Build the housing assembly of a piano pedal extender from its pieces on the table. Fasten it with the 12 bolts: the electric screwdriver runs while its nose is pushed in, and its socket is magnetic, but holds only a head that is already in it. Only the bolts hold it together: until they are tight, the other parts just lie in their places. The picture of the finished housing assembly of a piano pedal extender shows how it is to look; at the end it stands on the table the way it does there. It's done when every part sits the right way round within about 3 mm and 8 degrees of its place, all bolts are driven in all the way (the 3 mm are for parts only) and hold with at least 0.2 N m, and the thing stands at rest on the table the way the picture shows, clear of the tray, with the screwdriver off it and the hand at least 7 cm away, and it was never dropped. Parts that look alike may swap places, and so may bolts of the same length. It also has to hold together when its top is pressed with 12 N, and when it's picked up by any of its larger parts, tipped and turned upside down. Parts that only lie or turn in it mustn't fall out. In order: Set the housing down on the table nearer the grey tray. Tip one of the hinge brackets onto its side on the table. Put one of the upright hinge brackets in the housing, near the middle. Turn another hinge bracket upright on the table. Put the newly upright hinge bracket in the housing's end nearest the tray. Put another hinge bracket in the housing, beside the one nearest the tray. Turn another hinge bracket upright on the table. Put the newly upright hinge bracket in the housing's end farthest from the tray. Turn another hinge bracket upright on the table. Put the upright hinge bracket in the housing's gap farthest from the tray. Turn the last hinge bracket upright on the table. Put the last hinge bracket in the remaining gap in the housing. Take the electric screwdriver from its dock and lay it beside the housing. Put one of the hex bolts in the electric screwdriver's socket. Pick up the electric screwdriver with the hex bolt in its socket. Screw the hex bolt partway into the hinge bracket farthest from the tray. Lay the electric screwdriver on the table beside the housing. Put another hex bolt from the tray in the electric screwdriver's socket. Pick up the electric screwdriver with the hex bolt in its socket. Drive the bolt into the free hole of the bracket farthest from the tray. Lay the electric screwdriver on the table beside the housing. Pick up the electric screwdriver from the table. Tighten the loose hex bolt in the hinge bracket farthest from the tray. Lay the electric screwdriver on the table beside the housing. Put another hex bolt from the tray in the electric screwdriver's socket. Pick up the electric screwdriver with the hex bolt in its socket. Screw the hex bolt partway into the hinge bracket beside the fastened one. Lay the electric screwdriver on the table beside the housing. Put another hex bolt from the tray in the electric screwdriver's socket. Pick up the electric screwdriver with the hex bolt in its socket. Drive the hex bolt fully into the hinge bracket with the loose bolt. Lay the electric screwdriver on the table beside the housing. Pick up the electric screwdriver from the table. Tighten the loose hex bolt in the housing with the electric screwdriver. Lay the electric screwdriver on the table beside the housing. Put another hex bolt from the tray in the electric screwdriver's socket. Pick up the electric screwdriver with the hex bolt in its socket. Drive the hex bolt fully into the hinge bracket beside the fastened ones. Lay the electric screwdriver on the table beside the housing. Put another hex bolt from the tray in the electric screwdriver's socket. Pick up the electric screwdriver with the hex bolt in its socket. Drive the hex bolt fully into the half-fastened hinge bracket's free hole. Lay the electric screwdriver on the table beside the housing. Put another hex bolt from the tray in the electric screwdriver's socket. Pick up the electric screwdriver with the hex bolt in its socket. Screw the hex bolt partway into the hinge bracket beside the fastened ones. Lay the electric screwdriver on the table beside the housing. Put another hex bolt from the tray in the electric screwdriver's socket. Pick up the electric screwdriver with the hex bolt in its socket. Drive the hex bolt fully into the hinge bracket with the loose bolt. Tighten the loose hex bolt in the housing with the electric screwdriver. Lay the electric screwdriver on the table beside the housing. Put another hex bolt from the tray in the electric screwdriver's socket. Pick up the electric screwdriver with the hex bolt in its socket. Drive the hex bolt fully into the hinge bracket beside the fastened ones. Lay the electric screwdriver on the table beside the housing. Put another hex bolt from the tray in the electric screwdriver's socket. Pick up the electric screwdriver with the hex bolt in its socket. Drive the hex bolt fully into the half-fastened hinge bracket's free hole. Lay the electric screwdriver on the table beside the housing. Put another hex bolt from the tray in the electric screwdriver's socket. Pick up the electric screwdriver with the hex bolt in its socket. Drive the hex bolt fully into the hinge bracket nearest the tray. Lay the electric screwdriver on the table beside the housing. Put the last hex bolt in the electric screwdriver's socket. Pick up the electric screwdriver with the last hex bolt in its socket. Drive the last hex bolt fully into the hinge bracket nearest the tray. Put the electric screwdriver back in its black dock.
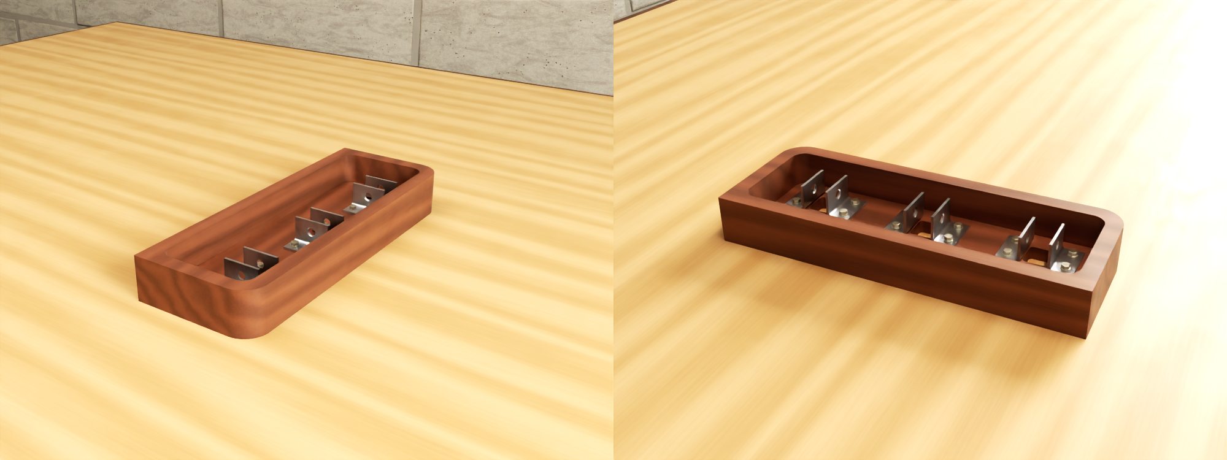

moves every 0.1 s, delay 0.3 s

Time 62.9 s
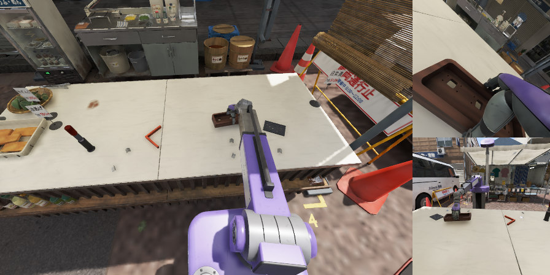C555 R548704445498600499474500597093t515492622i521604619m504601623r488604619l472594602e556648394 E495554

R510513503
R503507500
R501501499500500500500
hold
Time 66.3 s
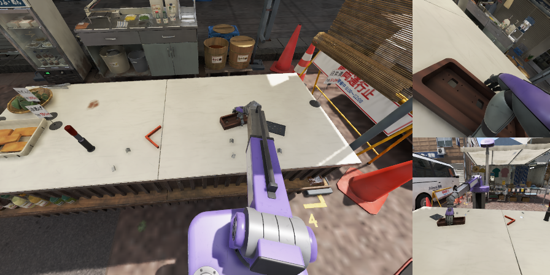C555 R560716451499600500464500593093t515480618i521614612m504615617r488616613l471609593e570658402 E495554

R500499499500499500500
hold
hold
hold
Rt499499500i500501500m500501500r500501499
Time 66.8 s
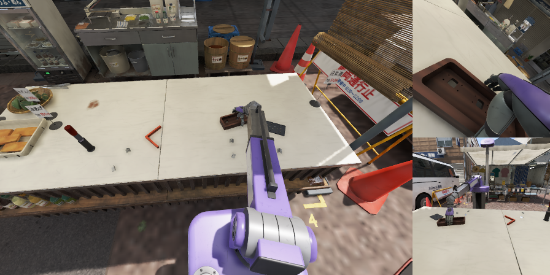C555 R560716451499600500464500593093t515479616i521614612m504616616r488616613l471612591e570658402 E495554

R500496499t499497500i500502499m500502499r500502498l500502498
R500491500
R500482500t500498499m500502499
R500474501
R500467500
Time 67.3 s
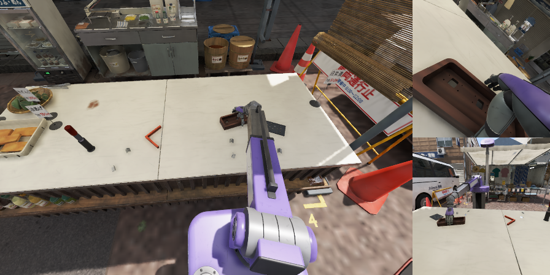C555 R560715451499600500463500593093t515478616i521616612m504617616r488618612l471613590e570658402 E495554

R499464499
R500471499
R500484499
hold
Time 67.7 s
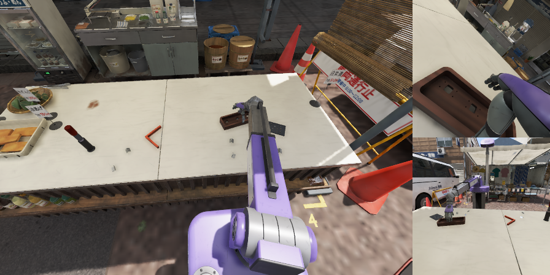C555 R560705451499600500463500593093t515477615i521616611m504618615r488618611l471614589e570651402 E495554

hold
hold
hold
hold
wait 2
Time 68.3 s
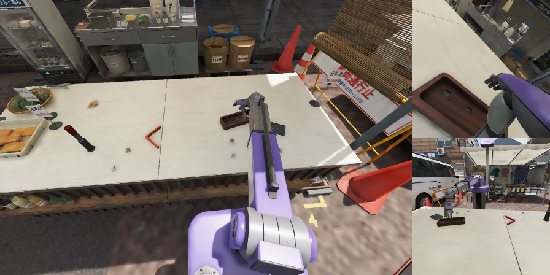C555 R560700451499600500463500593093t514477615i521616611m504618615r488618611l471614589e569645402 E495554

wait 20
Rm500499500
Rt500503502i498497502m500486504r500493504l500498501
Rt502507504i496492505m500457503r499470507l501482511
Rt501511506i495489507m501433486r501432494l504450513
Rt499511505i496490505m502436474r503427472l508429493
Rt499508503m504461474r504444461l509439475
Rt501504501m503486485r503477474l506466472
Rt501501500m500494492r501494490l503488482
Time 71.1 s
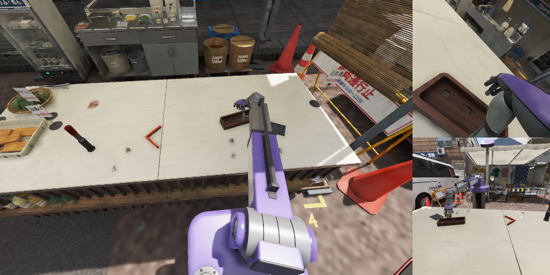C555 R560700451499600500463500593093t516482619i518610616m502578618r487587618l472595600e569645402 E495554

Rm500496493r500499497l502497492
Rr500498495l502498495
R500499499t500502500i500499501
R499499492500502500500t500505500i500496501
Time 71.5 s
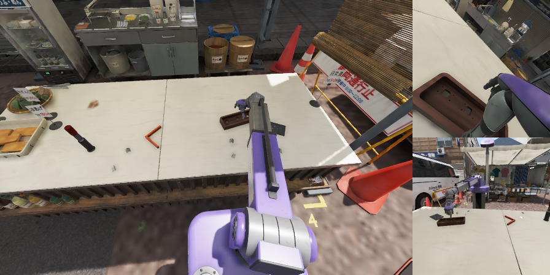C555 R560700451499600500463500593066t515490622i515604618m506539592r491533583l480534576e569645402 E495554

R498500483499504500500t500509500i500493502
R497500470499507499500t500510500i500491503
R498500461499509499500t500511500i500493502
R496500454498513499500t500511500i500495501
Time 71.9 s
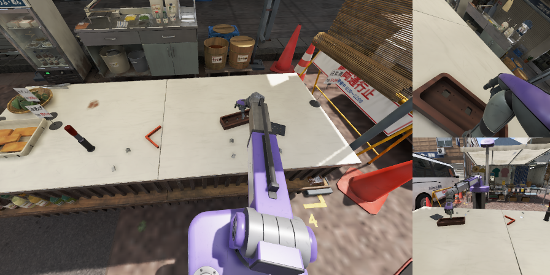C555 R560700450499600500464500593062t515492622i515602619m506536587r491532579l482532571e569645401 E495554

R495502451497516500500t500511500i500494501
R493504449497518500500t500509500i500493501
R494506448497518500500t500507500i500494501
R495507450497518499500t500505500i500493501
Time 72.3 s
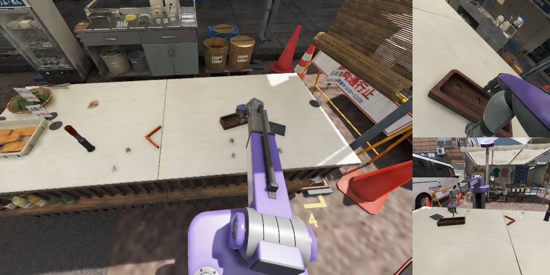C555 R559700437500600498475502597045t515505622i515593621m506536587r491531579l482532571e565644387 E495554

R495509452497517499500t500504500i500491501
R495511457497514500500t499504500i499490500
R496513463498511500500t499504500
R497515473498508500500t500503500
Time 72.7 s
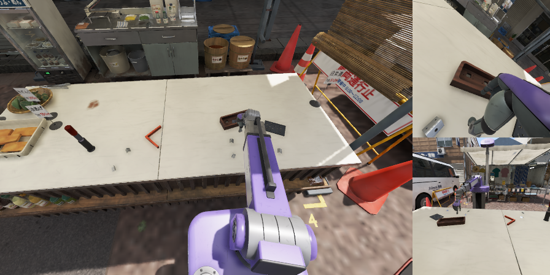C555 R557703418499600495499505600032t515514622i516586622m506536587r491531579l482532571e558645368 E495554

R498515483t500498500i500498500
R499511492499502500500t500499500
R500505497t500501500
Rt500503499i500496500r500500498
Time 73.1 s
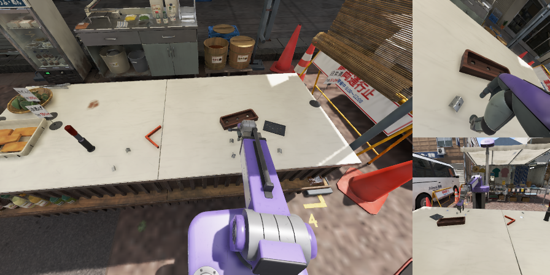C555 R555708404498600493515508599022t515519622i515576623m506536587r491531579l482532571e553648355 E495554

Rt501510498i501488499m500499496r501499496l501500497
Rt502515497i502484498m501498496l502499496
Rt500499500i500504500m500500501r501500500l500501501
Ri499510501m500501503r500500502
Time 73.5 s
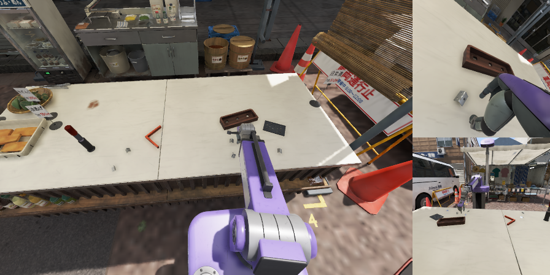C555 R555711401498600492517508598021t515519622i515575623m506536587r491531579l482532571e552650354 E495554

Rt499491502l500501502
Rl500500501
hold
Rl500500501
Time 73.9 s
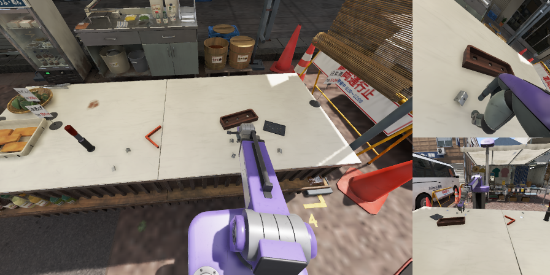C555 R555711402498600492517509598014t515524621i516571623m506536586r492531577l482532569e552650354 E495554

hold
R497500500
R489502503
R481504505
R477505507500499500500
R478506507
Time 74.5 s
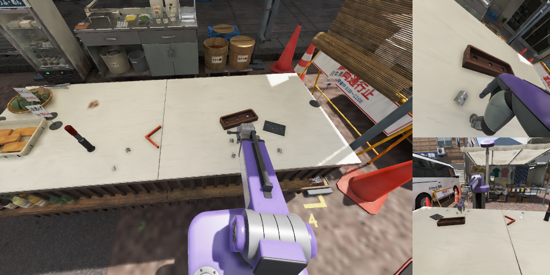C555 R554711402498600492517509598021t515520622i515575623m506536587r492531579l482532570e552650354 E495554

R486509504
R495511501
R500509500
R501507500
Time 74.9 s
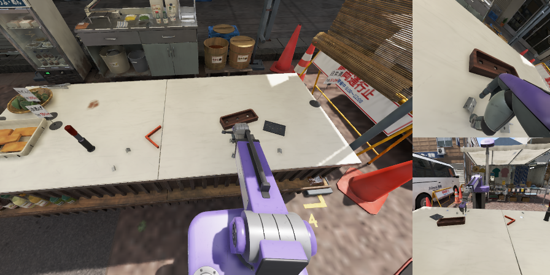C555 R547713404498600492516509598021t515520622i515575623m506536587r492531579l482532571e546652356 E495554

R500505500
R500503499
R501501499
R501500499
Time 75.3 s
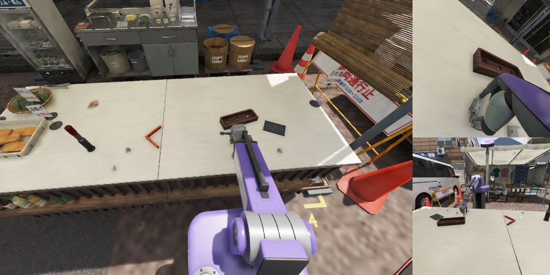C555 R545716404498600492516509598021t515520622i515575623m506536587r492531579l482532571e545655357 E495554

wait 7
R500500500
hold
hold
hold
hold
hold
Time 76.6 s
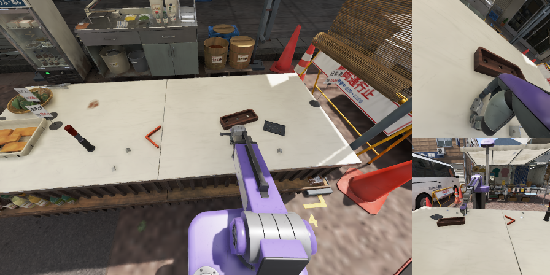C555 R545718404498600492516509598021t515520622i515575623m506536587r492531579l482532571e545656357 E495554

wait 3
Rt500503500i500497500
Rt500505499i500494499m500500499r500500499l501500500
Rt501509498i501489499m500498496r500499496l501499497
Rt500510497i501488498l502499496
Rt500508498i501491499m500498496r500499496
Rm500498496r500499496l502499496
Rm500498496r500499496l501499496
Rt500503500i500497500m500499496r500499496
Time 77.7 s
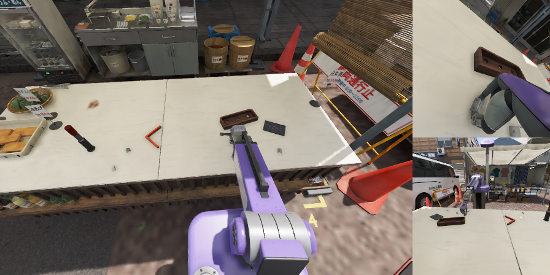C555 R545718404498600492516509598010t516526621i516567622m506535584r492530576l482531568e545656357 E495554

Rt500504500m501499496r500499496l501499496
R501499499i500497499m501499496r500499496
R501498499t501508499i501493498m500499496r500499496l501500497
Rt500508499i501493498m500499496r500499496
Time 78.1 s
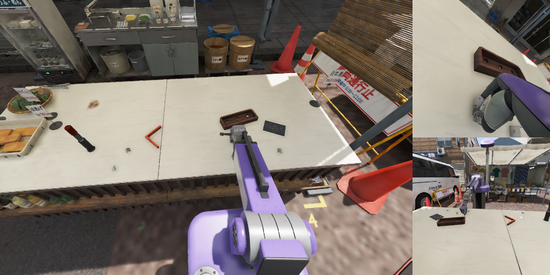C555 R545718404498600492516509598000t515532620i516560622m506533579r492529572l483530563e545656357 E495554

R500497500m500500496r500500496
Rl500501499
R500498500t501505499i501495499m500501498r500500497l500501499
Rm500501498r500500497l500501499
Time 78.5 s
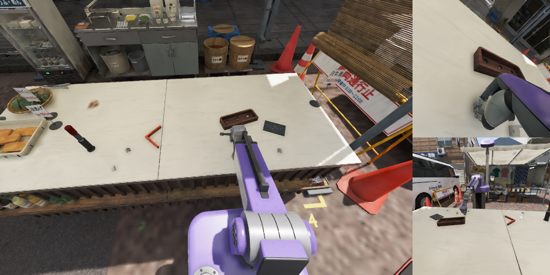C555 R545717404498600492516509598000t516539619i517554620m507532575r492528568l484530559e545656357 E495554

Rt501506498i501494498
Rt500506499i501494498
Rt500505500i500496499r499501498
Rt500503500i500498499m500500503r499501500l500500503
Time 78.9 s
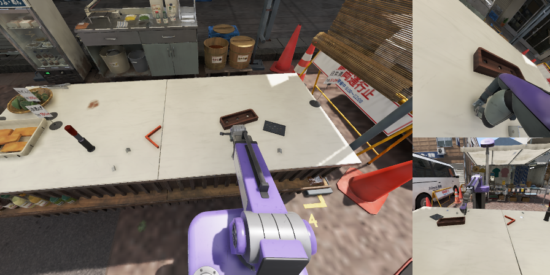C555 R545717404498600492516509598000t516540620i517554620m507532571r492528566l483531557e545655357 E495554

Rt500501500i500498499m500500505r499501502l500500505
Ri500499500m500501507r500501504l500500506
Rt500501500m500501507r500501504l500500506
Rt501506498i501494498m500501504
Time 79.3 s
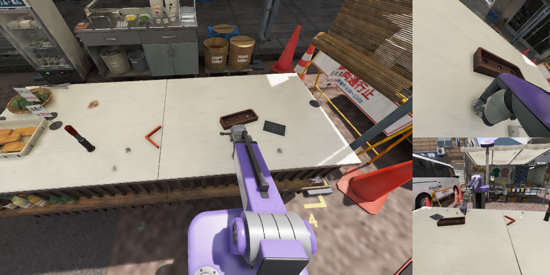C555 R545717404498600492516509598000t515541621i517554621m507533571r492529565l483531557e545655357 E495554

Rt501505499i501495499m500500501r500500499l501500501
Rt500502499i500498499m500500499l500500499
Rt500499500i500501501r500500498l500500498
Ri500502501r500500499
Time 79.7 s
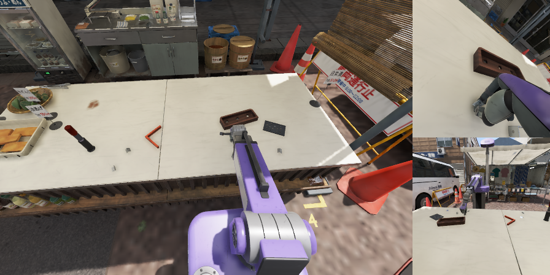C555 R545717404498600492516509598000t515540621i517554621m507533578r492530571l483531563e545655357 E495554

Rt500499500
Rt500499500i500502501
Rt500497500i499503501
Ri499503501l500500501
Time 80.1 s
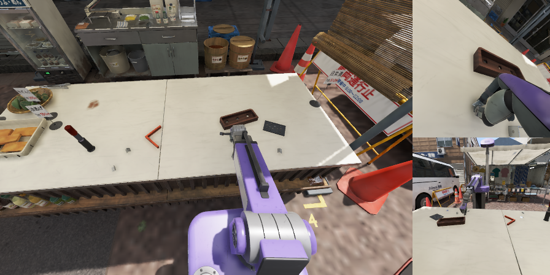C555 R545717404498600492516509598000t515539621i517555621m507534577r492530569l482531561e545655357 E495554

hold
hold
hold
hold
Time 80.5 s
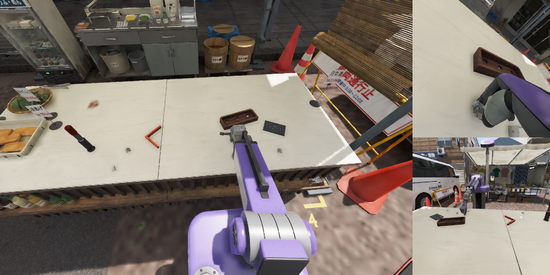C555 R545717404498600492516509598000t515537621i516558621m507534577r492530569l482531561e545655357 E495554

Rt500501500
Rt500497500i499503501m500500502r500500502l501500502
Rt500495500i499505501m500501506r500500504l500501502
Rt500494500i499505501m499502507r500500505l500502504
Rm499502507r499500504l500501504
Ri500502500r499502504l500501506
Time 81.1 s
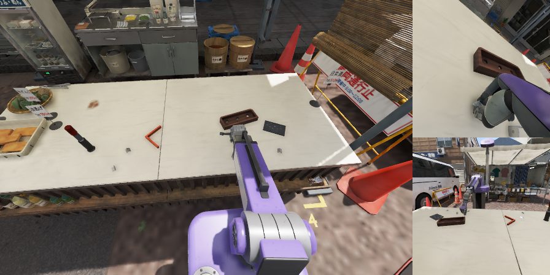C555 R545717404498600492516509598000t515536621i516559622m507533577r492530570l482530562e545655357 E495554

Rm500501503
R501498499t500498500i500503500r500501502l500501502
R500497499l500500502
R500493499
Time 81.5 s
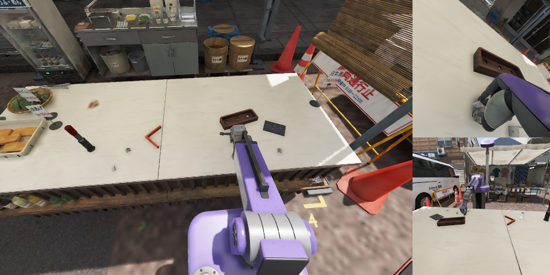C555 R545717404498600492516509598004t515531621i515564623m506535585r491530576l482532567e545655357 E495554

R500488499
R500483499
R501480499
R510481496
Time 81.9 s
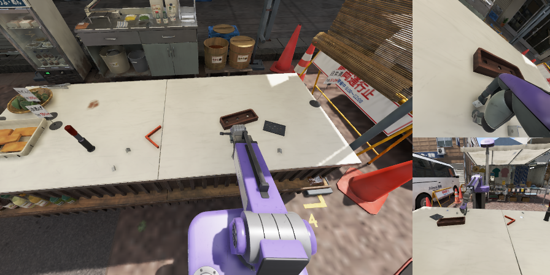C555 R545716404498600492516509598008t515529621i515567623m506536586r491531578l482532570e545654357 E495554

R522483492
R522488491
hold
hold
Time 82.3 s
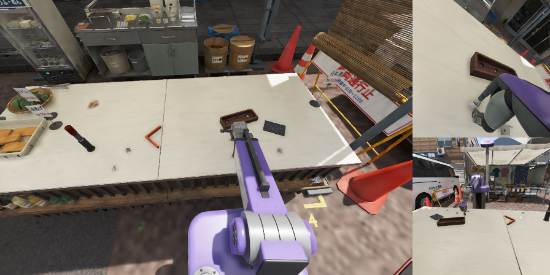C555 R546709404498600492516509598008t515529621i515567623m506536586r491531578l482532570e545649356 E495554

hold
hold
hold
hold
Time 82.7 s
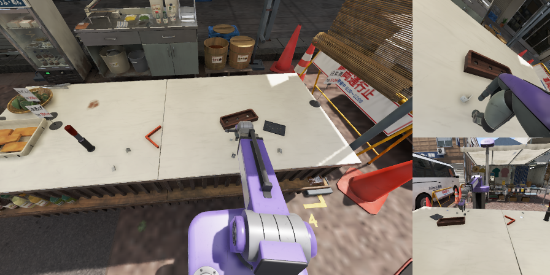C555 R551706402498600492516509598008t515529621i515567623m506536586r491531578l482532570e550646354 E495554

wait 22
Rt500497501i500503500m500501502
Rt500488503i501514501m499509515
Rt500475503i504523500m498527530
Rt500470500i505530496m499549534
Rt500473498i505523496m501554523
Rt500483497i505515496m502544508
Rm502525500
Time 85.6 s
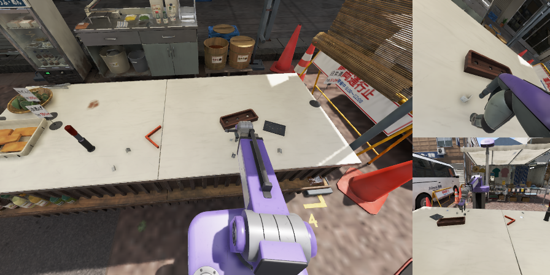C555 R551706402498600492516509598029t515518624i516579623m505544601r491531578l482532570e550646354 E495554

hold
hold
hold
hold
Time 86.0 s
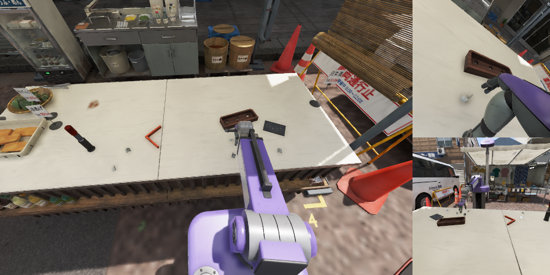C555 R551706402498600492516509598093t515492622i523603619m506601623r491531578l482532570e550646354 E495554

R501498504500502500500t500504500i500497501m500498500
R501495513500507500500t500507500i500494502m500494500
R500491523500514500500t500510500i500492503m500491500
R496487530501523500500t500511500i500490503m500489500
R492486524502529499500t500511500i500490502m500489500
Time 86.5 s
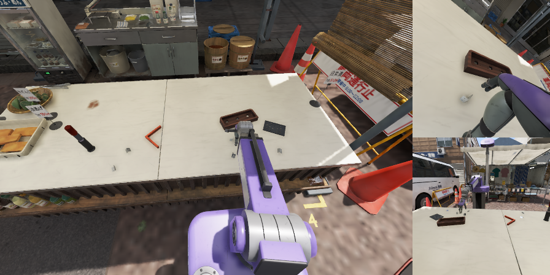C555 R551706402498600492517509598093t515491622i523603619m507604623r491531578l482532570e550646354 E495554

R486489502502534499500t500512500i500489501m500489500
R484494480502537499500t500510500i500489501m500489500
R486499467501538499500t500507500i500489500m500488500
R489502464501538498500t500505500i500489500m500488500
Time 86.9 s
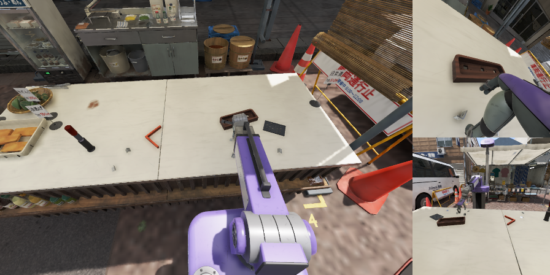C555 R550703411496600493542508590074t515504622i523592622m507593623r491531578l482532570e543644364 E495554

R491504462500538498500t500505500i500489500m500488500
R493505462500538498500t500505500i500489500m500489500
R494506463500538498500t500507500i500489500m500489500
R495508463499537498500t500507500m500494500
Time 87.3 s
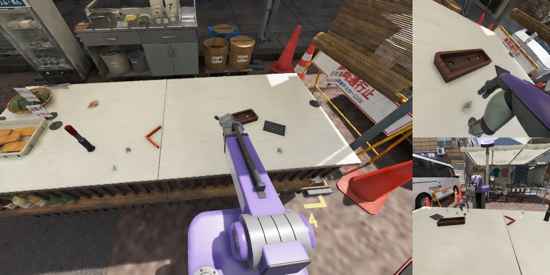C555 R545701402495600497579506560050t515514622i523579623m507578623r491531578l482532570e530643360 E495554

R495509461499537499500t500508500i500495500m500494500
R495510458499536499500t500508500i500496500
R496510458498533499500t500510500
R497511462498526499500t500506498i500495499m499496498r500500499
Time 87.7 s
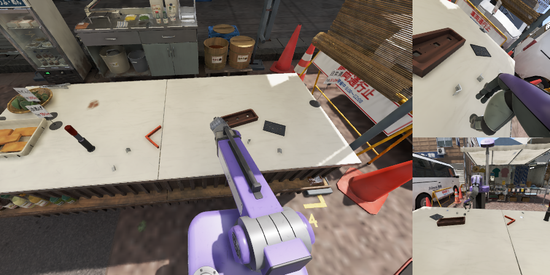C555 R542704389497600500599503515030t515521622i523566623m507565623r491531578l482532570e522646357 E495554

R499511471498518500500t501515495i499491498m499492497r500499496l501500497
R501509479498511500500t502518492i499489497m499490495l502499496
R501505489t502514495i499493498m500493497r500499496
R501502496499502500500t499493504i501507502m501507503r500501502l500501502
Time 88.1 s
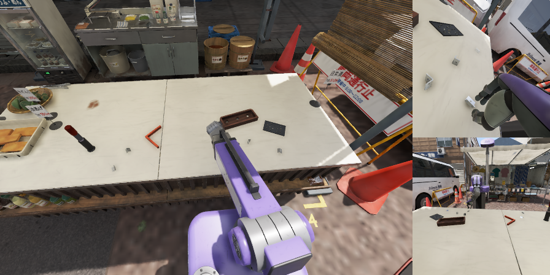C555 R540707374499600501596501473016t515531622i523561623m506562623r491531578l482532570e519649354 E495554

Rm501509504
Rl499501504
R501500499
hold
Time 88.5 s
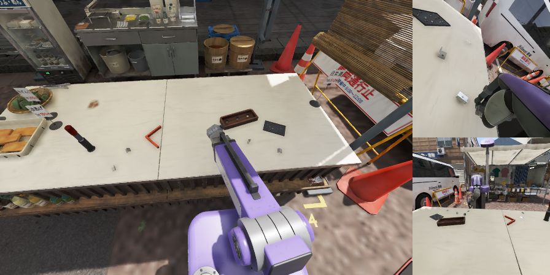C555 R540710369500600500593500464000t516543617i523555621m506554620r492530575l483531567e519651353 E495554

Rt500499500
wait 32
R503499501
R509499504
R515499507500500501500
R518499508
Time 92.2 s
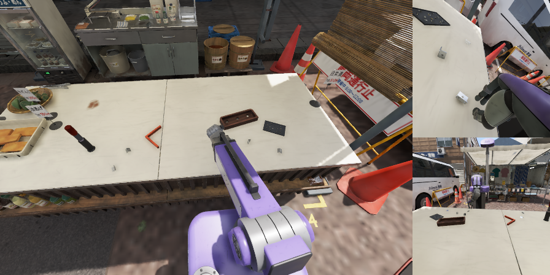C555 R540710369500600499593500463014t515533622i524562623m507562623r491532578l482532570e519651353 E495554

R520499509
R519499509
R518501508
R511507504
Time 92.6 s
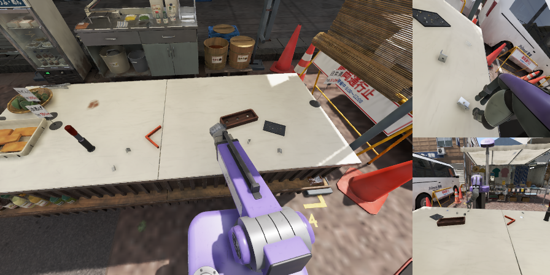C555 R545710371499600499593501463014t515533622i524562623m507562623r491532578l482532570e523651355 E495554

R505513501
R501515500
R499512500
R497506501
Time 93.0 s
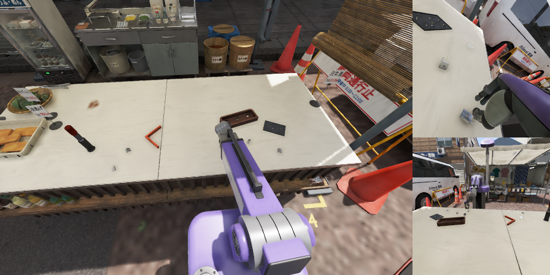C555 R551711374499600499593501463014t515533622i524562623m507562623r491532578l482532570e528652357 E495554

R494502502
R492499503
R492499503
R492501503
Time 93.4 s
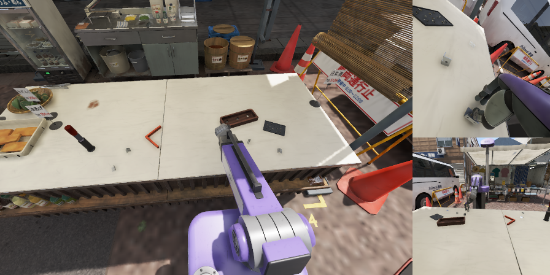C555 R551716374499600499593501463014t515533622i524562623m507562623r491532578l482532570e527656358 E495554

R493502502
R494503502
R495503502
R496503502
